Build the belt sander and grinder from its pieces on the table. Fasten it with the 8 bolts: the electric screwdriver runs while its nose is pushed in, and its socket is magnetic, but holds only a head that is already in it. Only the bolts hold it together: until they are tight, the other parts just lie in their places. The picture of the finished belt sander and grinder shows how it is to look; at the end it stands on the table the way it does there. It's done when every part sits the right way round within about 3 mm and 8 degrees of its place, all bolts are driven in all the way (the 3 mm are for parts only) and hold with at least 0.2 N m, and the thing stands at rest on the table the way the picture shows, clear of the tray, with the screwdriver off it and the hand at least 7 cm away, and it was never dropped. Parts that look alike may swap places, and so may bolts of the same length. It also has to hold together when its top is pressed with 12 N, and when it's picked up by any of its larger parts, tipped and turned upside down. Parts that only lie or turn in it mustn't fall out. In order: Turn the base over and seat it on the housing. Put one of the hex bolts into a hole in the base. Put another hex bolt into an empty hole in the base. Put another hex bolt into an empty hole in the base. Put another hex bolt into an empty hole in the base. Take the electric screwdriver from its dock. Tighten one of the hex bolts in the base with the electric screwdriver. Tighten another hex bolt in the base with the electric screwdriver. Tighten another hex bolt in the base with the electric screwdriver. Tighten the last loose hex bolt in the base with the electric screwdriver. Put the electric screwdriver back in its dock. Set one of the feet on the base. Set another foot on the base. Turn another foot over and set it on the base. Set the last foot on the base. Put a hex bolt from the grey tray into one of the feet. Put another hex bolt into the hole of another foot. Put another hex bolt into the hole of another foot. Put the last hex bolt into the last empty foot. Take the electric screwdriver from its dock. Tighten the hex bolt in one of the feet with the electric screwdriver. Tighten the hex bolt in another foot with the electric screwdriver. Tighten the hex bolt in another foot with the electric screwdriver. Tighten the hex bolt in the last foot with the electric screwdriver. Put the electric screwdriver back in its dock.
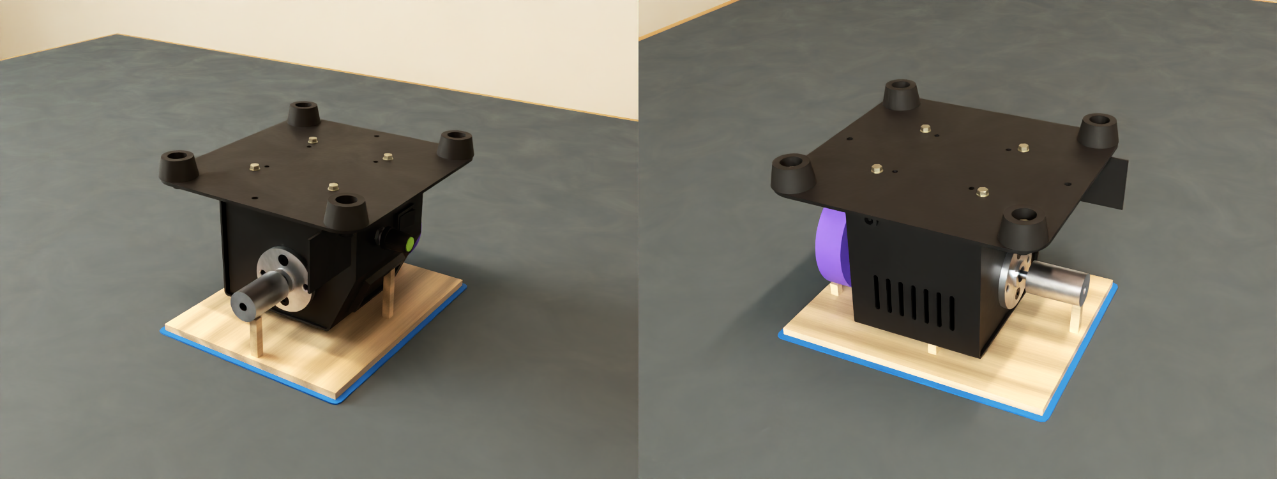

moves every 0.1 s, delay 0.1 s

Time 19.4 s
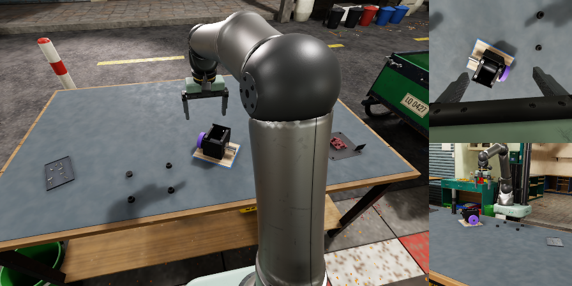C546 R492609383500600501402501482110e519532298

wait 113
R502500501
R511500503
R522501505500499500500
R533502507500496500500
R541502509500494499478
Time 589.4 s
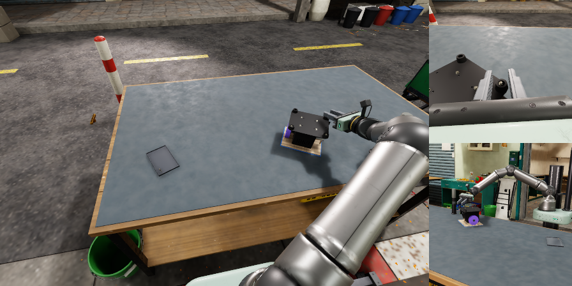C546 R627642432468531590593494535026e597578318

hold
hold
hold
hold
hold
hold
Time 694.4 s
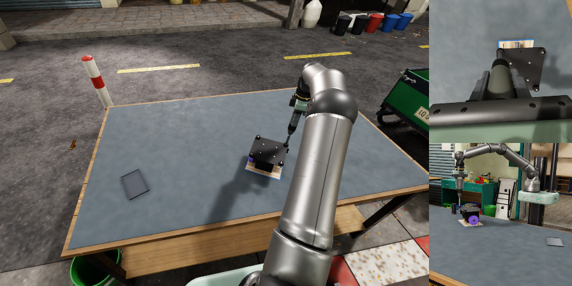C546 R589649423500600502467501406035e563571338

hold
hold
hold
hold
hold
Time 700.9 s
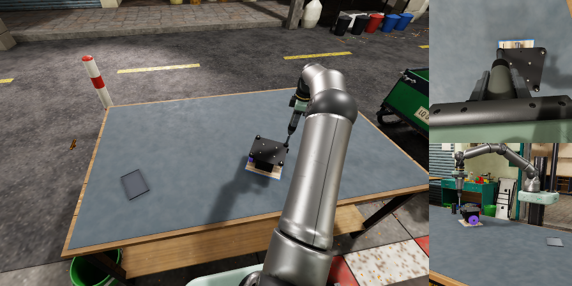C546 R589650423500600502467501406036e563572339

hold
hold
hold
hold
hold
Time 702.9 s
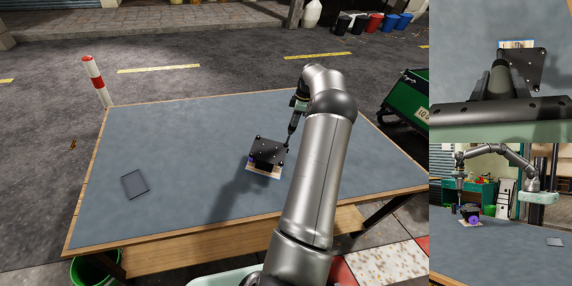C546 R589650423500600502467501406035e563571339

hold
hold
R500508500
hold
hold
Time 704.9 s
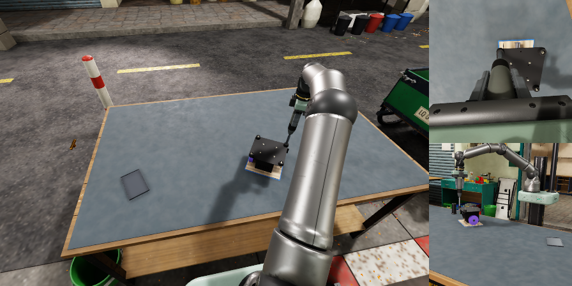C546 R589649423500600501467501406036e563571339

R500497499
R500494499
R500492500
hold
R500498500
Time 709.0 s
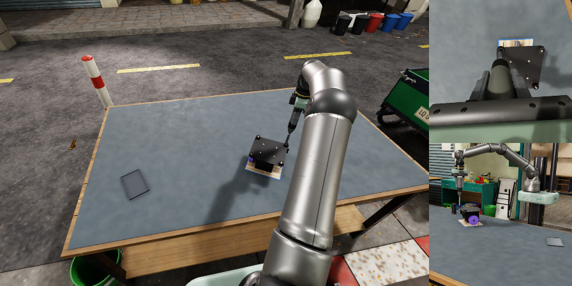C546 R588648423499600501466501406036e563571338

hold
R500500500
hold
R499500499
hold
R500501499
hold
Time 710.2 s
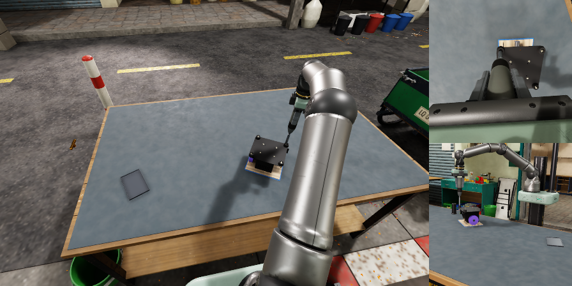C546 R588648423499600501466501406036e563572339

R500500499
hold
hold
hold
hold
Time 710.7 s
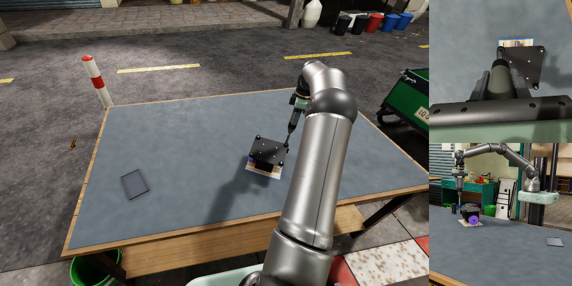C546 R588648423499600501466501406036e563571338

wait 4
R500502500
R500503500
R500504500
R500504500
R499504500
R499504500
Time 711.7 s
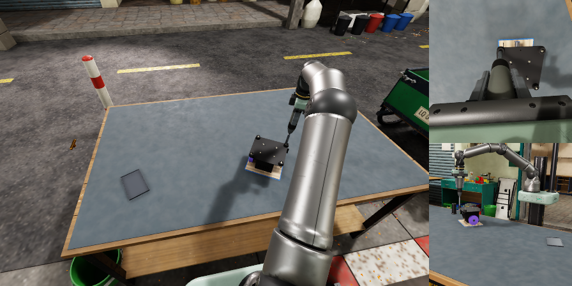C546 R588648423500600501466501406036e563571339

R498504500
R498505501
hold
R499504501
R500505500
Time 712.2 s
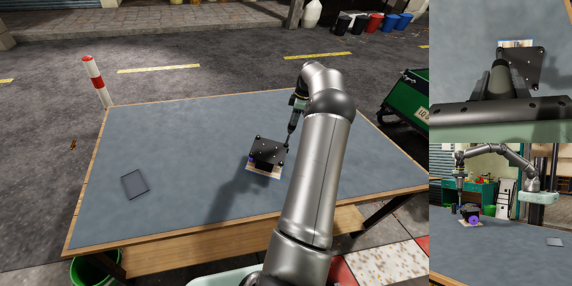C546 R588648423500600501467501406036e563571339

hold
R500504500
R501504500
hold
R501504500
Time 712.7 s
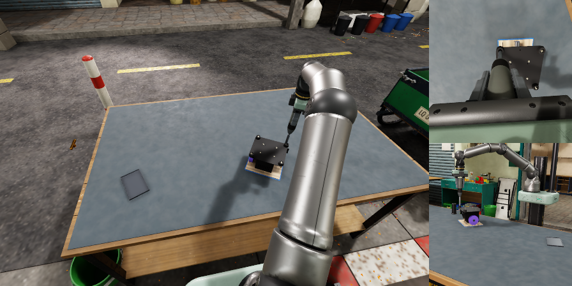C546 R588649423499600502466501406036e563571338

R501505501
hold
R501504501
R501504501
hold
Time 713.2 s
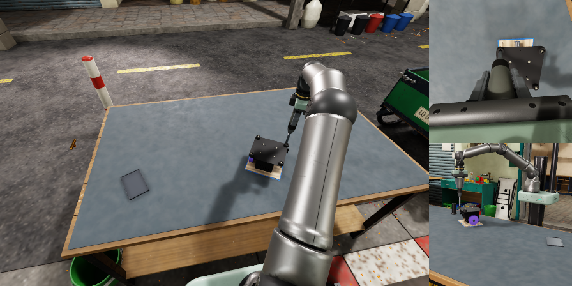C546 R588649423499600501467500406036e563572339

R501505502
hold
hold
hold
R500505502
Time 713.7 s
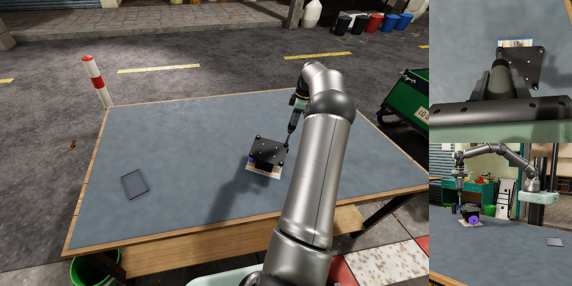C546 R588649423499600500467500406035e563572339

hold
R499505500
R499505500
R500505500
hold
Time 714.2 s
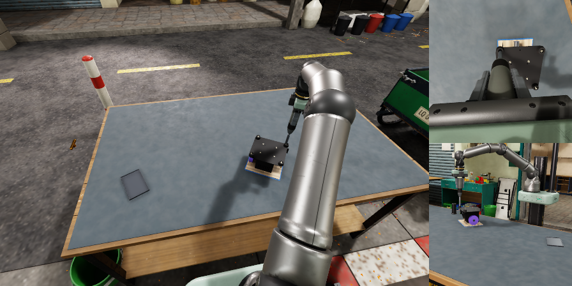C546 R588649423499600501466500406035e563572339

R501505500
hold
hold
R501506501
hold
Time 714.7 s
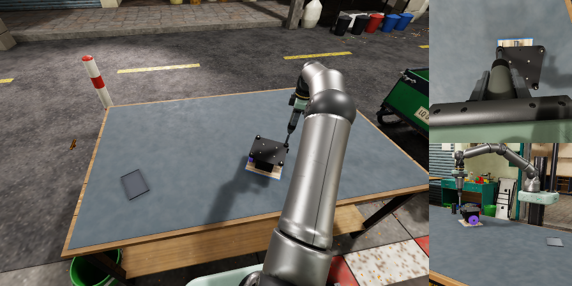C546 R588649423499600501466501406035e563572339

hold
hold
hold
R501505500
hold
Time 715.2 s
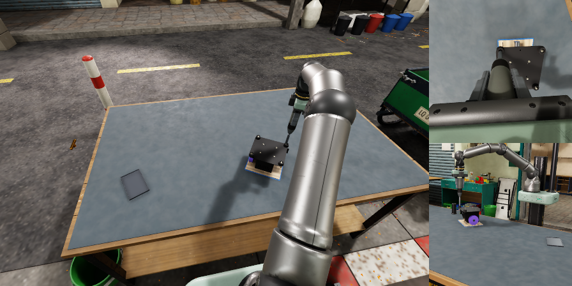C546 R588649423499600501466500406035e563572339

hold
hold
hold
hold
hold
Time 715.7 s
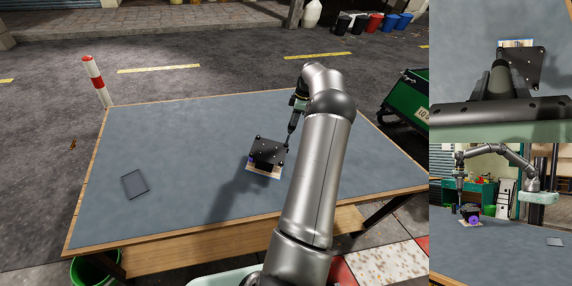C546 R588649423499600500467500406035e563572339

hold
hold
hold
hold
hold
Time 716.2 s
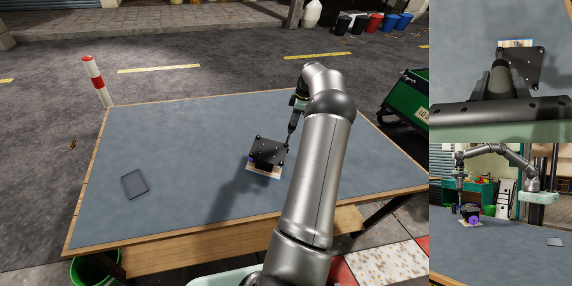C546 R588649423499600500467500406035e563572339

hold
hold
R500503501
R501500501
R501498500
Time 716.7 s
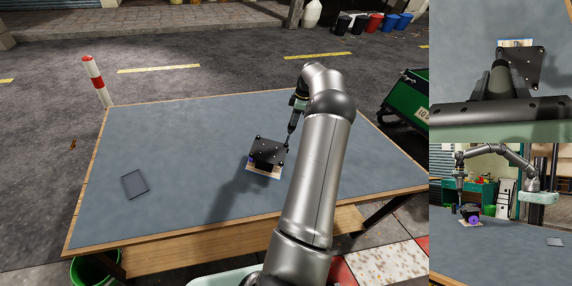C546 R588649423499600501467501406035e563571339

R499498500
R500494500
R500492499
R500494500
hold
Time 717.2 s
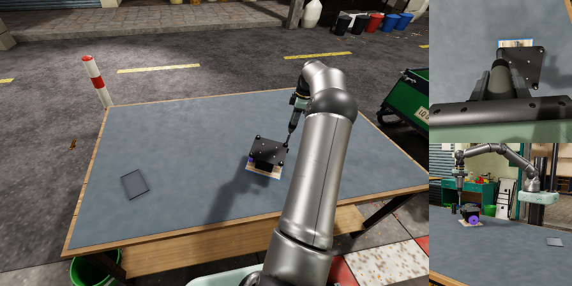C546 R588647423499600501466501406035e563571338

hold
hold
hold
hold
hold
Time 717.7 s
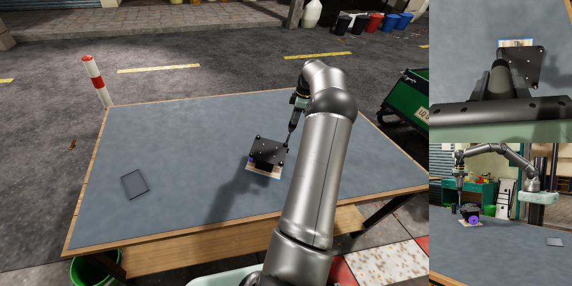C546 R588647423499600501467501406035e563571338

hold
hold
hold
hold
hold
hold
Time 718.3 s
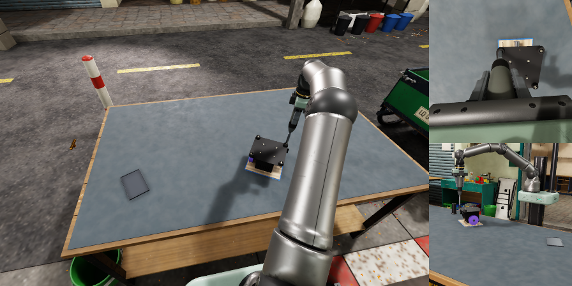C546 R588647423499600501467501406035e563571338

hold
hold
hold
hold
hold
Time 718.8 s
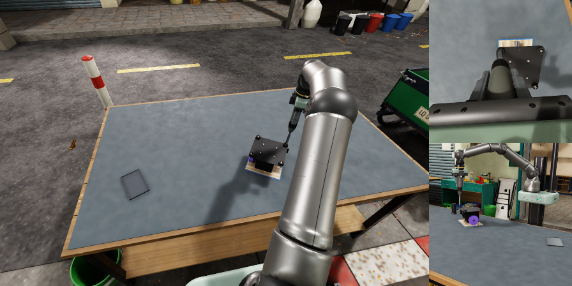C546 R588647423499600501467501406035e563571338

hold
hold
hold
hold
hold
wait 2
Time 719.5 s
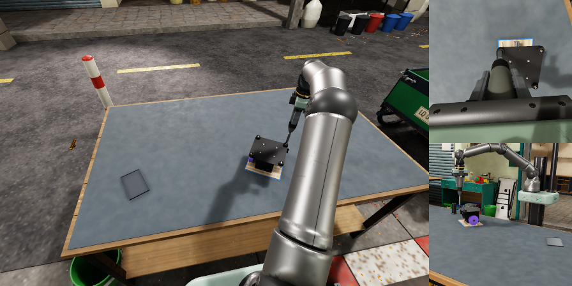C546 R588647423499600501467501406035e563571338

hold
hold
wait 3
R500499500
R500500500
R499501501
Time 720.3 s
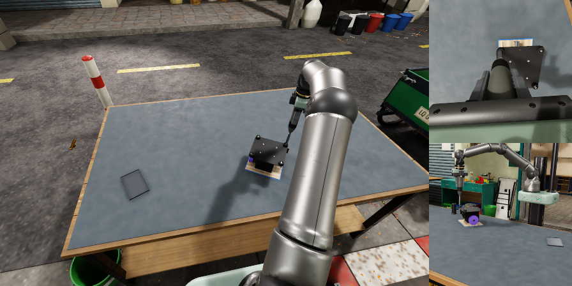C546 R588647423499600501466501406035e563571338

R499501501
hold
R500500500
hold
R500500500
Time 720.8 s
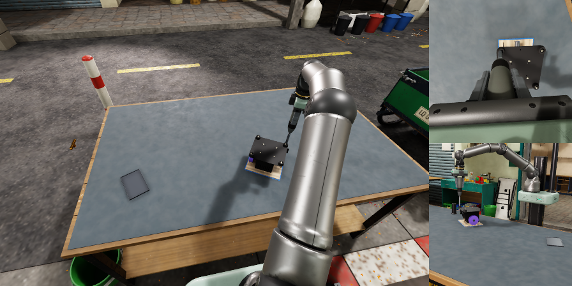C546 R588648423499600501466501406035e563571339

R500500500
R500500499
hold
hold
R501500499
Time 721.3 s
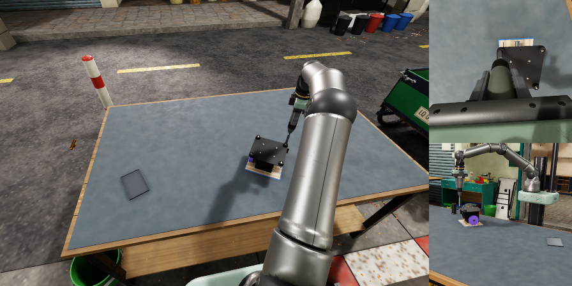C546 R588648423499600501466501406035e563571338

R501500500
hold
R500500501
R499500500
hold
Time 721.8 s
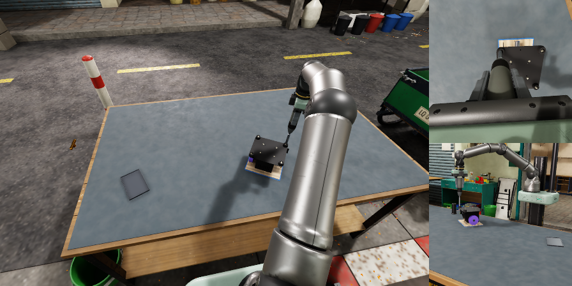C546 R588648423499600501466501406035e563572339

hold
R501500500
hold
hold
hold
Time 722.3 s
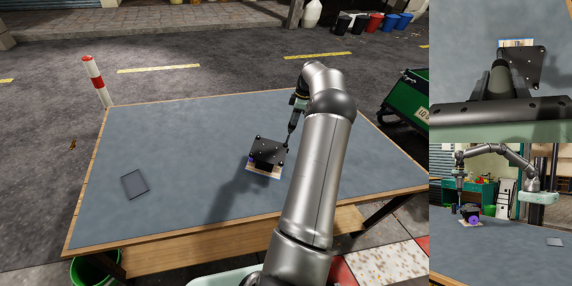C546 R588648423499600501467501406035e563572339

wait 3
R500500500
hold
R500502500
R500504500
R500505500
hold
R499505500
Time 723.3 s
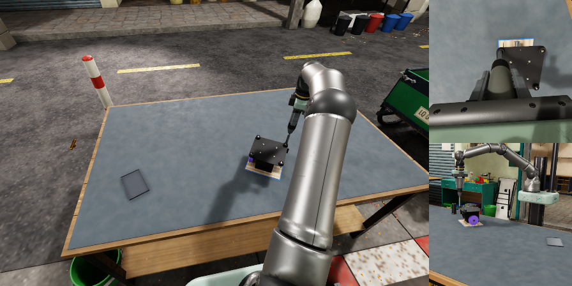C546 R588649423499600501466501406035e563572339

R499505501
R500505501
hold
R500503499
R500504499
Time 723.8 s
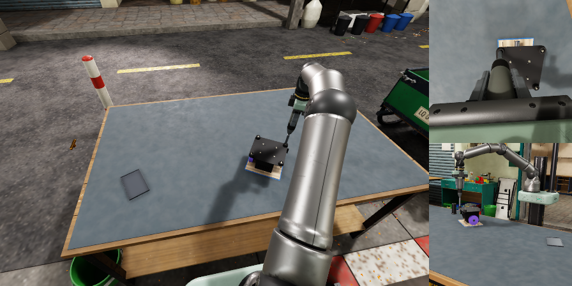C546 R588650423500600501466501406035e563571339

R500505499
hold
R501505501
hold
R502505499
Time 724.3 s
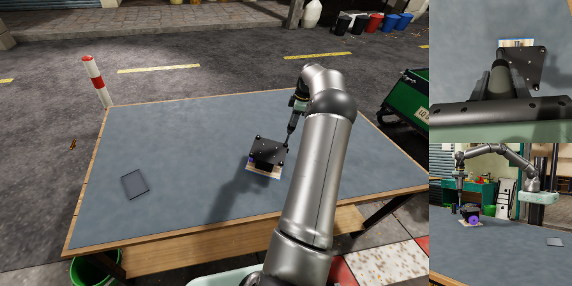C546 R588650423499600502467501406035e563571339

hold
R502505502
hold
R502506501
hold
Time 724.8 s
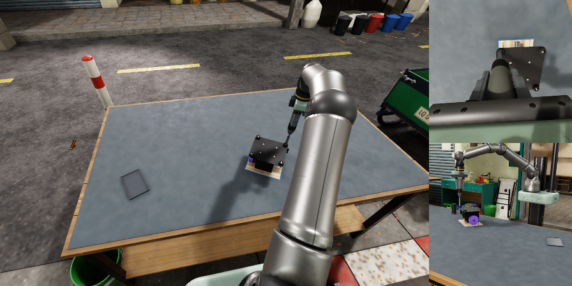C546 R588650423499600500467500406035e563573339

R501506503
hold
R501506501
hold
R499506503
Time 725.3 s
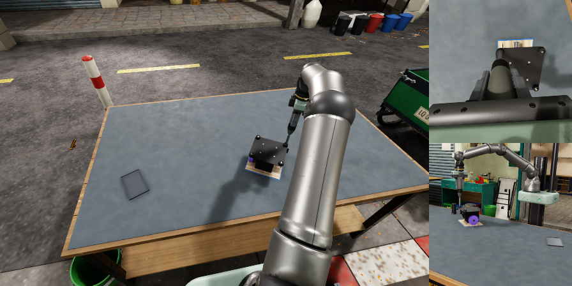C546 R588650423499600500467499406035e563573340

R500507503
R500506501
R499506500
R499506501
R501506501
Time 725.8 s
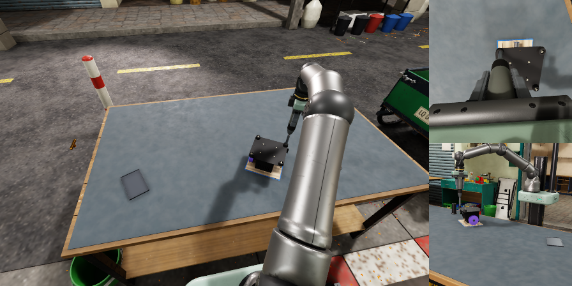C546 R588650424499600500467500406035e563573340

hold
R500507499
hold
hold
R501506501
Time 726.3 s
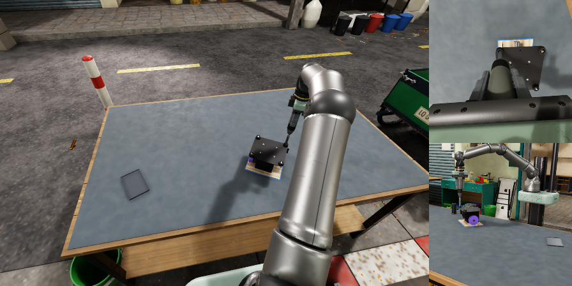C546 R588650424499600501467501406035e563572339

hold
hold
hold
hold
hold
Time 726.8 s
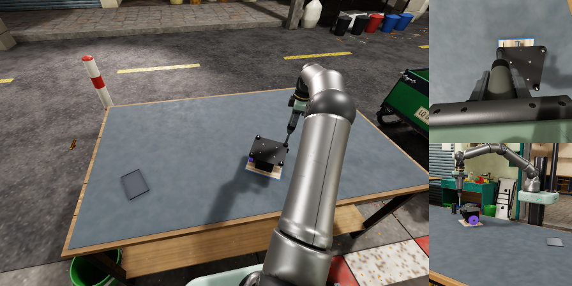C546 R588650424500600502467501406035e563572339

hold
hold
hold
hold
hold
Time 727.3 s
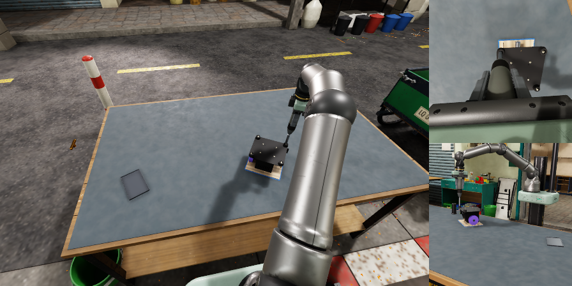C546 R588650423500600501466501406035e563572339

hold
hold
hold
R500507500
R498506500
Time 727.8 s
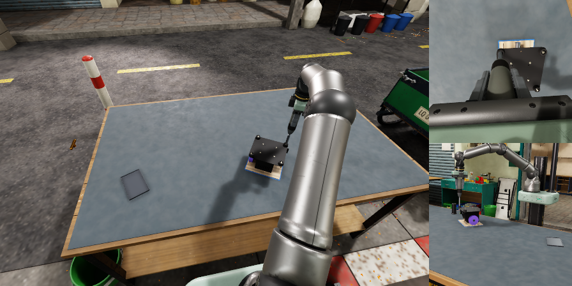C546 R588650423500600500467500406035e563572339

hold
R500506501
hold
hold
hold
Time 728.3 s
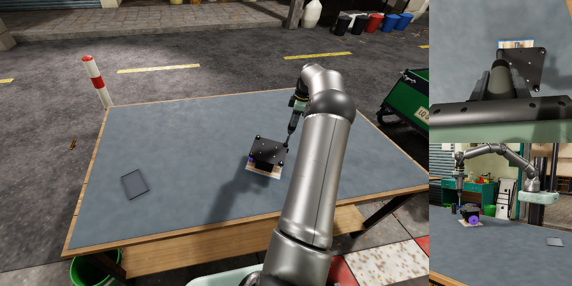C546 R588650423499600500467500406035e563572339

hold
hold
hold
R499505501
hold
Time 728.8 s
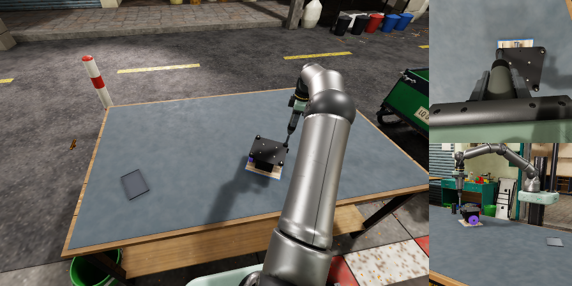C546 R588650423499600501467500406035e563572339

hold
hold
hold
hold
hold
